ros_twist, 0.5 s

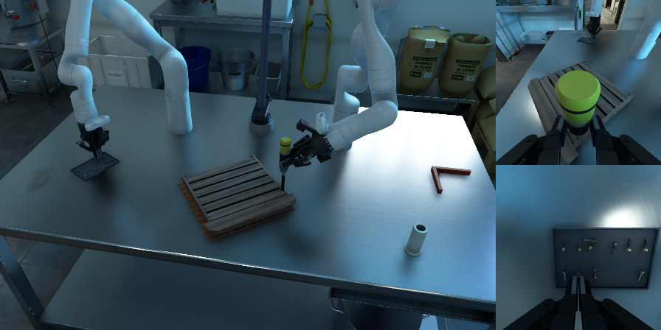R 324 -569 35, 0 0 -100, 88 -47 0, 2. L 422 153 174, 3 -81 -59, -100 -3 -1, 31. Camera 1415 218 914, -78 -15 -61, -19 98 0

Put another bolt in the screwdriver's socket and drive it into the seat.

right_twist: {linear: {x: 0.020, y: 0.014, z: 0.112}, angular: {x: 0.13, y: -0.01, z: 0.05}}
right_gripper: {position: 0.000}
left_twist: {linear: {x: -0.004, y: -0.005, z: -0.001}, angular: {x: 0.00, y: 0.00, z: 0.00}}
left_gripper: {position: 0.000}
